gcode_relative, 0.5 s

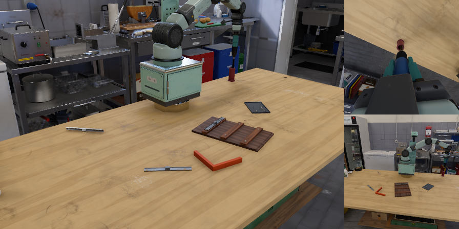R -74 599 246, 0 0 -100, 61 -79 0, 36. Camera 1220 -1065 647, -69 60 -40, 66 75 0

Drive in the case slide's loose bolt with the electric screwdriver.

G91 G1 X83.5 Y-54.2 Z40.0 A0.1 B0.0 C-0.3 S0.0
